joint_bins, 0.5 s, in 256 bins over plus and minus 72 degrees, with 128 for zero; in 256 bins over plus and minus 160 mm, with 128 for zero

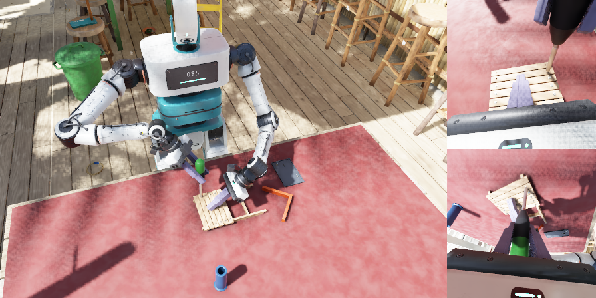R joints 69 51 -84 132 55 -55 30, 414 -44 166, 37 52 -77, -82 57 -1, 35. L joints 31 15 -37 82 69 -73 120, 477 -34 40, 1 -72 -69, -100 0 -2, 0. Torso joints 372. Base. Camera 1231 -249 1186, -66 23 -72, 32 95 1

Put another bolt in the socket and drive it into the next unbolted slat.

128 128 128 128 128 128 128 0 128 128 128 128 128 128 128 0 128 128 128 128
